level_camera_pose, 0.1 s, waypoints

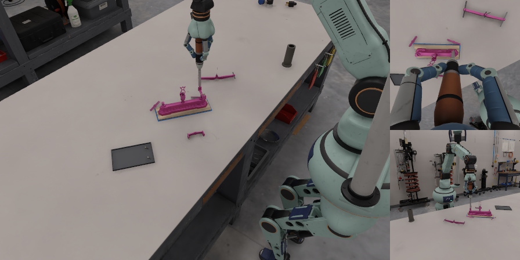R 20 608 961, 1 100 1, 98 -1 -21, 22, tips 0 -26 145, 14 6 142, -15 7 142. Base. Camera 836, 0 73 69, 100 1 0
R505652490501600501598499479022t500500500i500500500m500500500 B500500500

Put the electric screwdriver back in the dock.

R505652490501600501598499479007t499531482i483483486m518481484
